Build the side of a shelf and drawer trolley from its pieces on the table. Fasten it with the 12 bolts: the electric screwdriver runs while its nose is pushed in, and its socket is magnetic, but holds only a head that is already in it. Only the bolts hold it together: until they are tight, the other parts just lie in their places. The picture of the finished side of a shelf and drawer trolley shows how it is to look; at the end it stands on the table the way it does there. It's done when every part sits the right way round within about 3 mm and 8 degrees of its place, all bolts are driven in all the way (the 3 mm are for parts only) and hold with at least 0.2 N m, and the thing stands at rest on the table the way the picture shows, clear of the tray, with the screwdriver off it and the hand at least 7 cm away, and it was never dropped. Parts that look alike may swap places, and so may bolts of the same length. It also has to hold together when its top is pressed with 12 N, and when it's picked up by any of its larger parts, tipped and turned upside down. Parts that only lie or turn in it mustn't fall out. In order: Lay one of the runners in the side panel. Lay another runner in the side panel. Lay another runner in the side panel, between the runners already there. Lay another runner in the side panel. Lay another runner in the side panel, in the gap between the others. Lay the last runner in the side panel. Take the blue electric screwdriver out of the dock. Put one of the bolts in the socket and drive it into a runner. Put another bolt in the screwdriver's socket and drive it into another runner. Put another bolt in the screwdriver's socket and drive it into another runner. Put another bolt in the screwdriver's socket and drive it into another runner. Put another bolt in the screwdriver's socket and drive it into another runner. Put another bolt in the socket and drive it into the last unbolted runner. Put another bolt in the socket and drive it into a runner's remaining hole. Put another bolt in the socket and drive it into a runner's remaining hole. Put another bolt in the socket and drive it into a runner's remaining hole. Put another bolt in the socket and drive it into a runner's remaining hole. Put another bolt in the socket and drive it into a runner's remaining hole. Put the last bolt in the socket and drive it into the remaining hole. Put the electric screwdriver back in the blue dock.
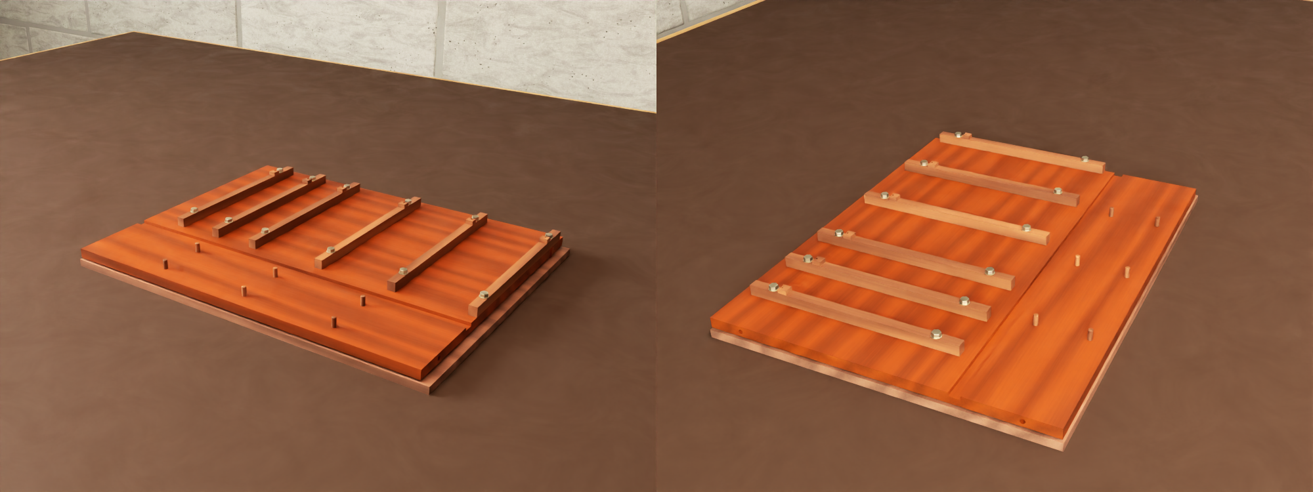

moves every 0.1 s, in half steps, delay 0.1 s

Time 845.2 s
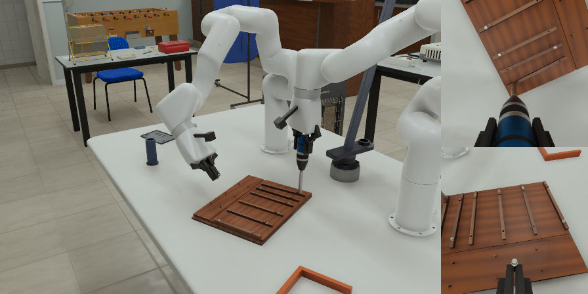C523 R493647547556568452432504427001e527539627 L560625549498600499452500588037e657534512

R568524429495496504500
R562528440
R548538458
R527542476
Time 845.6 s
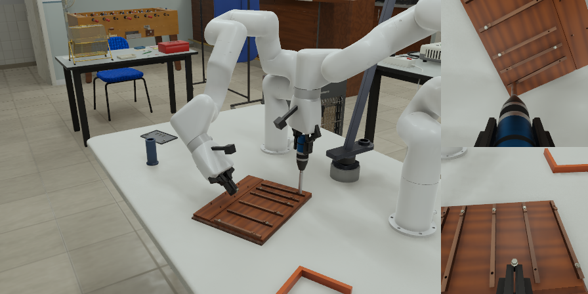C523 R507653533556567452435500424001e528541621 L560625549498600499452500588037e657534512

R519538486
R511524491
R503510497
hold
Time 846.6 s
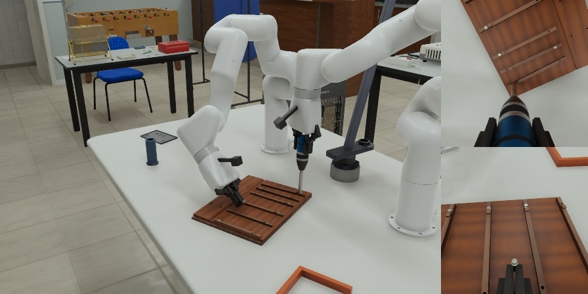C523 R510660530555567451434500425001e526545616 L560625549498600499452500588037e657534512

R500508500
R500510500
R500508500
R500508500
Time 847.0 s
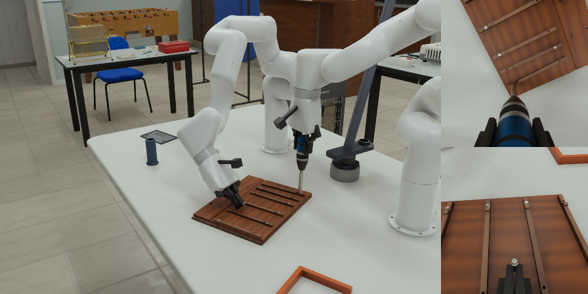C523 R510662530556567451434500424001e526545615 L560625549498600499452500588037e657534512

R501512502
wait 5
Re486506502
hold
L500502500
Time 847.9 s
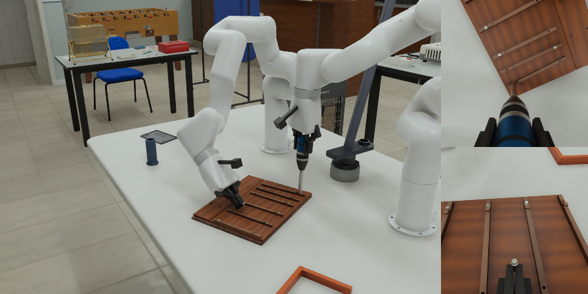C523 R510662530556567451435499424001e524546616 L560625549498600499452500588037e657534512

R501510502 L498498501
L497492503
R501508502 L497484503
L498470501
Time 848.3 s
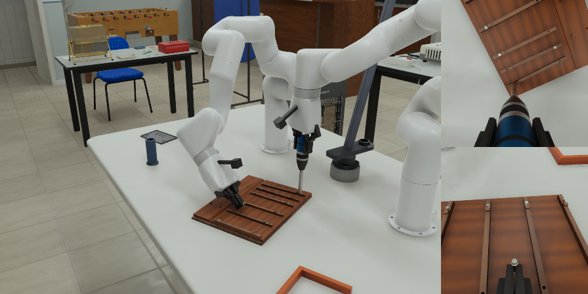C523 R510662530556567451435499424001e524546616 L560625550498600499452500588037e657534512

L498452501
L500452500
L497466500
hold
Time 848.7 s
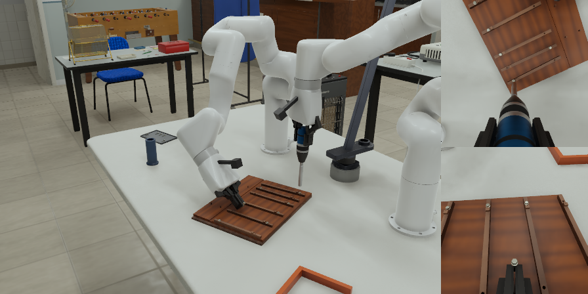C523 R510662530556567451435499424001e524545616 L560617550497600499452499588037e660534512

hold
hold
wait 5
R501492502 L493484501
R501468504 L479462500
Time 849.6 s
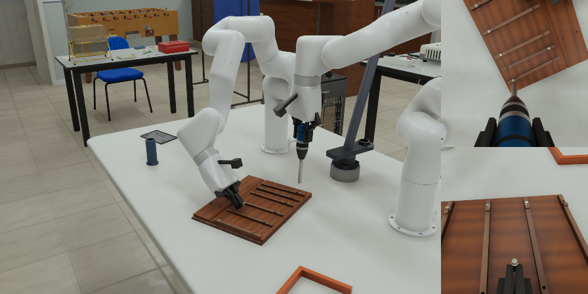C523 R510662530556567451435499424001e524545616 L560616550498600499452500588037e659534512

R489440509497500497500 L463436501
R470426521495500494500 L455420500
R452438540491500487500 L443414502502500499500
R444452549487498482500 L432416504
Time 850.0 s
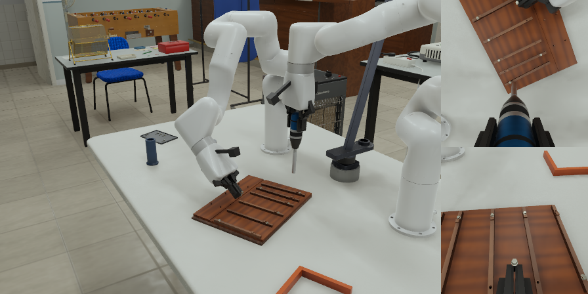C523 R507649534557564449434499425001e526540624 L552602550498600499452499588037e652532513

R435466557484498479500 L420430506
R430470559483500480500 L409444508
R429474562483500480500 L399464506500500497500
R431476561484498479500 L391476506
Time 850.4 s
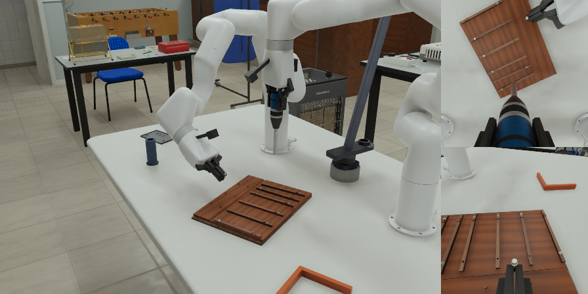C523 R495643544564553443434499425001e521542627 L537590551498600500452500588037e638530513

R443480547487498482500 L390486509
R459484536491500487500 L390494512
R479490519493500492500 L391496513
L394496510
